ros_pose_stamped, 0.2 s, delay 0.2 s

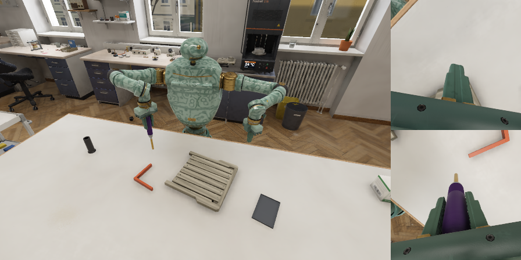R 518 -162 248, 0 2 -100, 86 -52 0, 30. L 411 392 148, 0 -1 -100, 82 57 0, 0. Base. Camera 1296 244 823, -80 -15 -58, -19 98 0
right_pose: {position: {x: 0.5182, y: -0.1618, z: 0.2478}, orientation: {x: -0.870, y: -0.492, z: -0.006, w: 0.006}}
right_gripper: {position: 0.0301}
left_pose: {position: {x: 0.4106, y: 0.3923, z: 0.1484}, orientation: {x: 0.464, y: 0.886, z: -0.003, w: 0.004}}
left_gripper: {position: 0.0000}
base: {forward: 0.0000, left: 0.0000, turn_left: 0.000}

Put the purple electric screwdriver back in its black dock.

right_pose: {position: {x: 0.5183, y: -0.1619, z: 0.2484}, orientation: {x: -0.870, y: -0.492, z: -0.006, w: 0.006}}
right_gripper: {position: 0.0201}
left_pose: {position: {x: 0.4107, y: 0.3923, z: 0.1483}, orientation: {x: 0.464, y: 0.886, z: -0.002, w: 0.004}}
left_gripper: {position: 0.0001}
base: {forward: -0.0132, left: -0.0677, turn_left: -0.119}
